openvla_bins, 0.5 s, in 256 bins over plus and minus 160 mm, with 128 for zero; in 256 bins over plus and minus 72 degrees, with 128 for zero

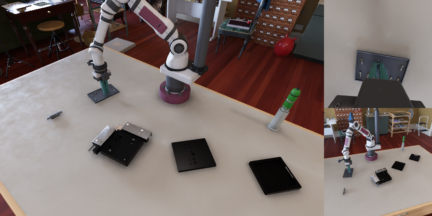R -306 -88 1021, -1 73 69, -68 49 -54, 6. Camera 652, 1 -73 -68

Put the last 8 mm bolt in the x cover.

130 111 103 125 136 134 0
